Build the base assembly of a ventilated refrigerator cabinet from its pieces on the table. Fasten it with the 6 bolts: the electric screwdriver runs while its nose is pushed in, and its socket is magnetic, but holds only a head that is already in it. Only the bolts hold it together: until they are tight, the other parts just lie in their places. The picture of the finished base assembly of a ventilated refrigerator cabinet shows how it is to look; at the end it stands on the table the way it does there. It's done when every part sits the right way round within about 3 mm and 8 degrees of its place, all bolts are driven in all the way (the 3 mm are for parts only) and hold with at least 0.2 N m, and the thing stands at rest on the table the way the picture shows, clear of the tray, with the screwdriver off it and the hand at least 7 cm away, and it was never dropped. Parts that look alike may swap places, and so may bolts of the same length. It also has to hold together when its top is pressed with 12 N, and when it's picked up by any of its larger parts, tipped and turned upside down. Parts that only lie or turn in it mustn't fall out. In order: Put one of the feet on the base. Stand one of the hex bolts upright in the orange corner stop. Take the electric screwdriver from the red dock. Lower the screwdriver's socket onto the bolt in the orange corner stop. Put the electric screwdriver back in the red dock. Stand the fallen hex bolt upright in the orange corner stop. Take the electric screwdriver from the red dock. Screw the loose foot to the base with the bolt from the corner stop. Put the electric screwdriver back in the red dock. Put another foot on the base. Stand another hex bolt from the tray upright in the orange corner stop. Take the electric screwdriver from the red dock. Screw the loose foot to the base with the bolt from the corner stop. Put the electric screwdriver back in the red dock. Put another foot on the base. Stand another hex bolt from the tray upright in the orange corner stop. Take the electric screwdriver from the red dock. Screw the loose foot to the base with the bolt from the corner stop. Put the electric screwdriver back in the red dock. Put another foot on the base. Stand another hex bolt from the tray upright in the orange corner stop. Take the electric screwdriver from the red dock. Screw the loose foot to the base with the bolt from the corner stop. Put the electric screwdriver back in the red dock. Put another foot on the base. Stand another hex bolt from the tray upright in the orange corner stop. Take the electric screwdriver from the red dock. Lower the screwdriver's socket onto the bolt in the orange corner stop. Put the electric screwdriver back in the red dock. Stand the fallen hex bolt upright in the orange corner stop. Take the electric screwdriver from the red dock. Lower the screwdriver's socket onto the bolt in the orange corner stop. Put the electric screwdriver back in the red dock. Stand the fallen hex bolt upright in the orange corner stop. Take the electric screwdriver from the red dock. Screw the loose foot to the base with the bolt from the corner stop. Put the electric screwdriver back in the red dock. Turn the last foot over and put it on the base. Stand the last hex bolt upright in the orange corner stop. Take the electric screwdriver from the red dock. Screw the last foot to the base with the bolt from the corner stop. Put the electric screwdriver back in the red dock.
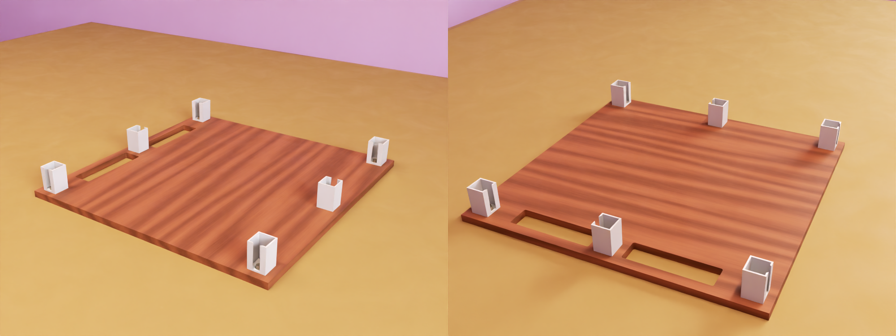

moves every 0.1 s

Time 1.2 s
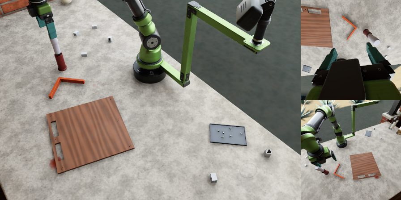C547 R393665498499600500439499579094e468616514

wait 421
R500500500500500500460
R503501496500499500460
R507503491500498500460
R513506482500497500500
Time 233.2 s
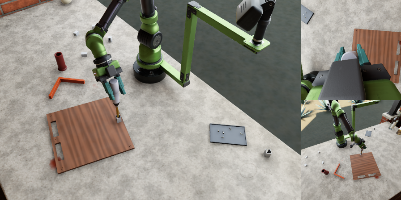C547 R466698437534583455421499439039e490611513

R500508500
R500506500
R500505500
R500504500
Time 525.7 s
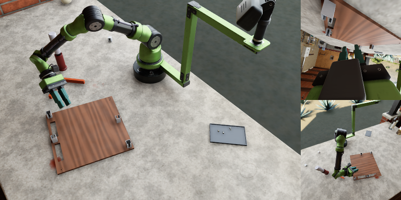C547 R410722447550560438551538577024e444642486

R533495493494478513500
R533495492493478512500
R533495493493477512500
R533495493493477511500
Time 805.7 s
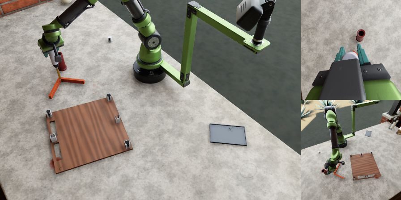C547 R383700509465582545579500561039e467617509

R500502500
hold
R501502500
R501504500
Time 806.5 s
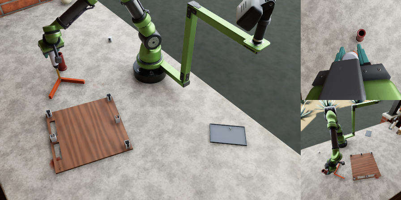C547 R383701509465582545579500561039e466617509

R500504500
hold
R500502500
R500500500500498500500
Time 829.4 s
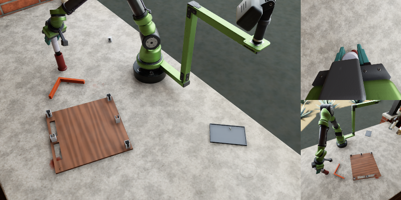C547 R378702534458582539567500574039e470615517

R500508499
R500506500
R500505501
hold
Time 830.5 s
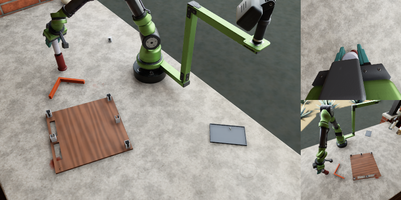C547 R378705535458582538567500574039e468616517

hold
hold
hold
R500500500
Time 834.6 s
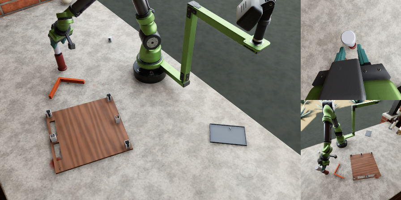C547 R389700525458583537564498576032e477613516

R518498483501489493500
R515502486501485490500
R512505488502481488500
R509506490502479487500
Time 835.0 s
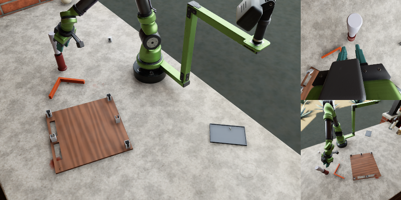C547 R395701519463588530543487590029e481612517

R509507490501478487500
R508508490501477488500
R507508490502477489500
R506508490502477489500
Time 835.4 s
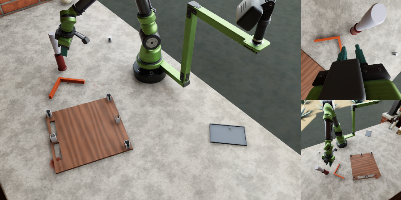C547 R398704515470593521507480598029e481612518

R505508489501477490500
R504509490500476490500
R503510491501476490500
R502511490501476491500
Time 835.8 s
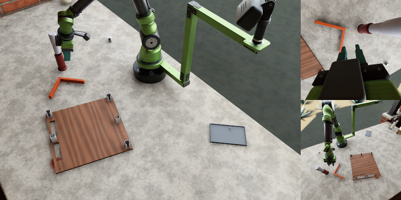C547 R400708510479597513470480593029e477613518

R500511490501476492500
R499513490500476492500
R499514490500476492500e483505504
R498514491500476493500
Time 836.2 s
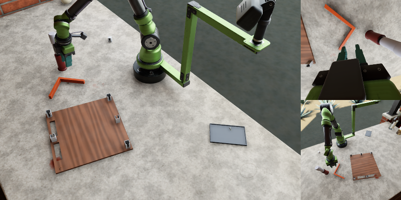C547 R399714506487599508436485576029e471615518

R497515491500475494500
R496517490499475494500
R496519491499476494500
R495520491499475495500
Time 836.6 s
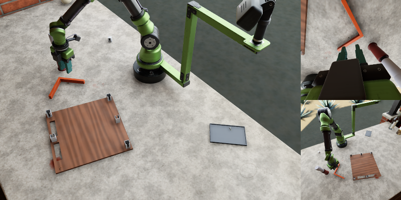C547 R398722502494600503412493547029e462618519

R495521491499475496500
R495522492498478496500
R496523493498482497500
R497522495499487498500
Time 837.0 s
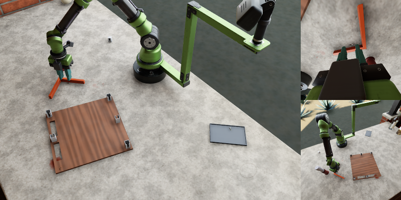C547 R396732498499600500402499518029e453624520

R499519497499492499500
R500514498499496500500
R500509499500499500500
R500505500
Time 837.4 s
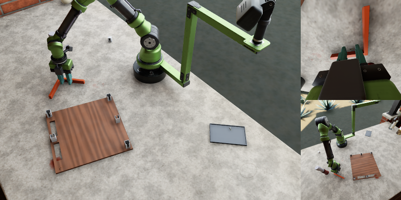C547 R395737498500600500401500512029e449627521

hold
hold
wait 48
R500500500500500500497
R500501500
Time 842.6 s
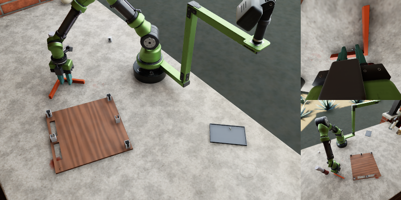C547 R395737498499600500401499513029e448627520

R500503500
R500505500500500500497
R500506500
R501506500500500500497
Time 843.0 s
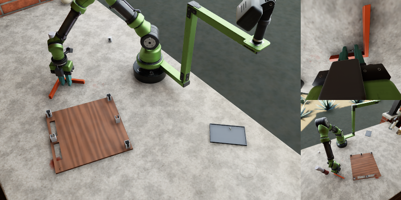C547 R395739498499600500401499513020e447628520

R501506500
R500506500500500500497
R500504500
R500502500
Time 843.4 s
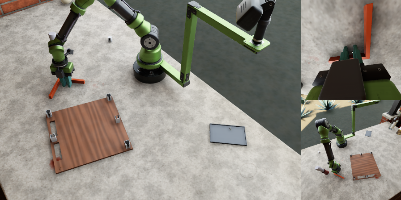C547 R395742498499600500401499513017e446629520

hold
hold
R500500500
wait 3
R500500500500500500497
hold
hold
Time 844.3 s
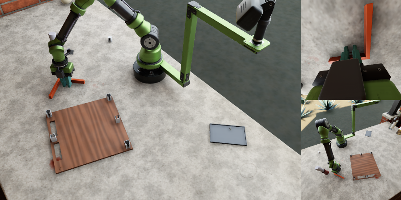C547 R395742498499600500401499513014e446629520

R500500500500500500497
hold
R500500500500500500497
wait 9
R500498500
R500496499500502500500
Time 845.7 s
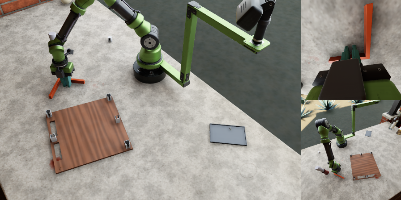C547 R396741498499600500401499513012e446629520

R500495497500505500500
R500495495500509500500
R500497493500514500500
R500499491500517500500
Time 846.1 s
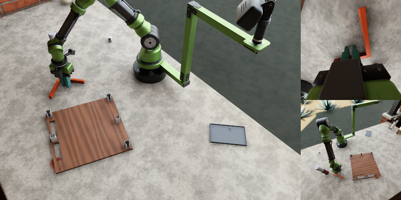C547 R396740495499600500404499529012e447628518

R500500491500518500500
R499501491500517500500
R499502492500514500500
R500503495500510500500
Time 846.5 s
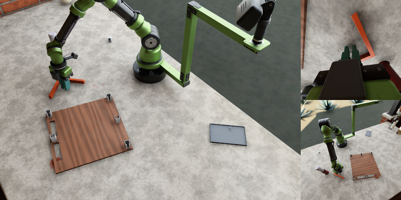C547 R395740492499600500414500551012e447628514

R500504498500505500500
R500505499
hold
R500502500
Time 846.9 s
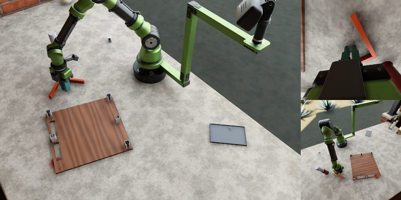C547 R395742491499600500415500553012e446629514

hold
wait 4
R501500500500500500505
hold
hold
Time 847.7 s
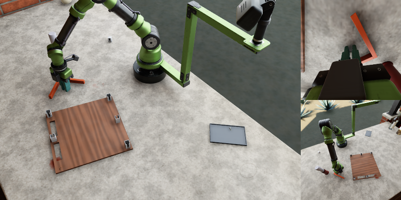C547 R396742491499600500415500553012e446629514

hold
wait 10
R500499500
R499497500500499500507
R499494501500496500500
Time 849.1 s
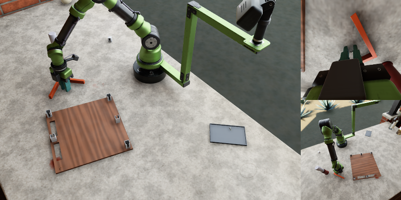C547 R395741491499600500415500552017e446629514

R500493501500492500500
R500493501500487500500
R499495502500482500500
R499496502500478500500
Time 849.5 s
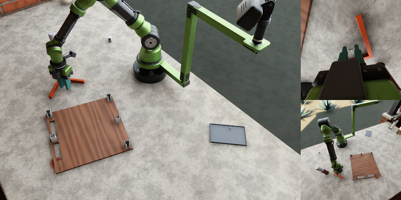C547 R395738492499600500406499535024e447628516

R499498502500476500500
R499499502500476500500
R499500502500475500500
R499500502500475500500
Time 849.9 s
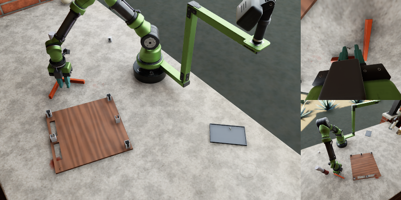C547 R395738493499600500400499499024e447628519

R499499502500475500500
R499499502500475500500
R499500503500475500500
R499500502500475500500
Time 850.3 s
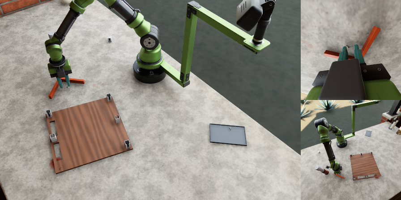C547 R394737494499600500408499462024e446629522

R499500502500476500500
R499500502500476500500
R499500503500475500500
R499500502500477500500
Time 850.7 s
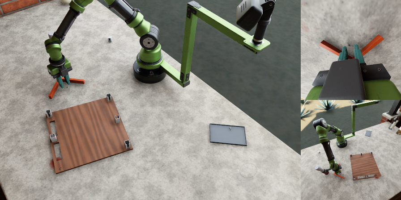C547 R394737495500600500428499430024e445630525

R499500501500481500500
R499500501500486500500
R500500501500491500500
R500500501500496500500
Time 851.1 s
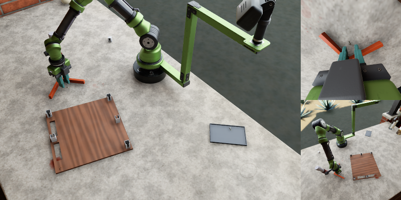C547 R394737495500600500446500416024e445630526

hold
hold
R500500500500500500500
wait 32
R500500500500500500497
R500501499
R501502499
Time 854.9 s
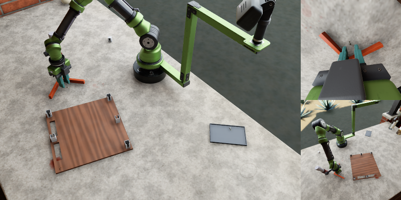C547 R394738495500600500446500416021e445630526

R501504500
R501506500500500500497
R501507500
R500506500500500500497
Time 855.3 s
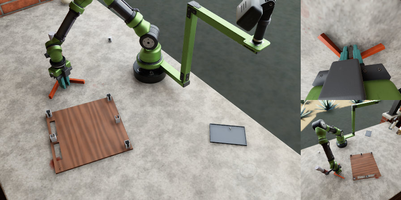C547 R394740495500600500446500416015e444631526

R500505500
R500504500500500500497e497503504
hold
R500501500
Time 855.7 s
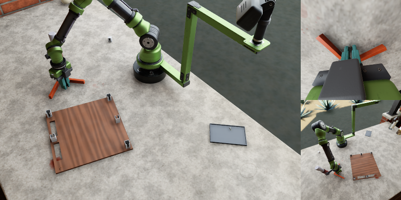C547 R394742495500600500446500416012e443632527

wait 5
R500500500500500500497
R500500500500500500507
hold
hold
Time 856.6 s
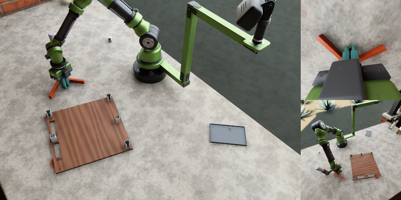C547 R394742495500600500446500416007e443632527

R500500500500500500497
hold
R500500500500500500497
hold
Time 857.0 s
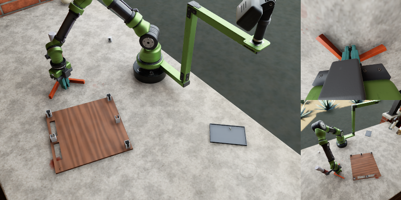C547 R394742495500600500446500416006e443632527

hold
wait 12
R500499500500500500497
R500497500
R500493501501500501500
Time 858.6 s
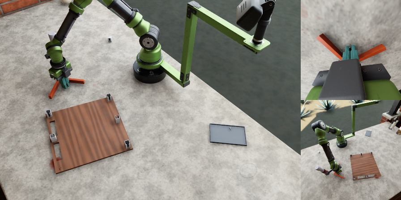C547 R394741495499600500446500416006e443632527

R499488501502501503504
R498486502505501506500
R497486504509502509500
R496487505513503513500
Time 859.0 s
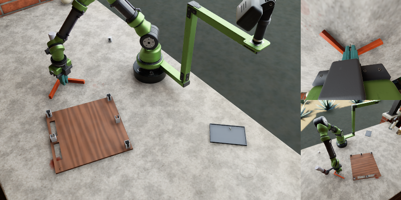C547 R393735497489599510444502417006e448627523

R495489505515503516500
R494490506516503518500
R494490506517504519500
R494490506517504520500
